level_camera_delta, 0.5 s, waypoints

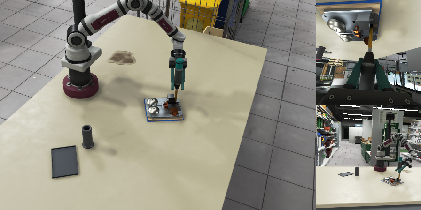R 153 932 1247, 1 57 -82, 100 -1 0, 33. Camera 1820, 4 64 77, 100 -7 0

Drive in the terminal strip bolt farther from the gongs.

R500500500500500500467
